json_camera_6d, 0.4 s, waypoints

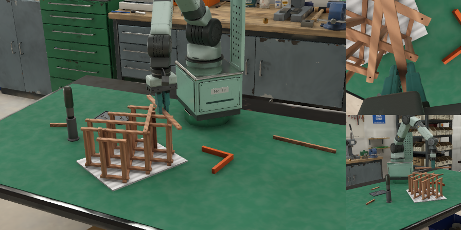R -34 -21 1748, 4 92 39, 93 -17 31, 13. Camera 896, -3 -92 -40
{"arm": {"position": [-0.034, -0.021, 1.748], "rotation": [-0.356, -0.356, 0.864, 0.934, -0.174, 0.313], "gripper": 0.013}}

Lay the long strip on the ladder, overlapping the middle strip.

{"arm": {"position": [-0.133, -0.021, 1.779], "rotation": [-0.066, -0.391, 0.918, 0.997, -0.059, 0.047], "gripper": 0.000}}
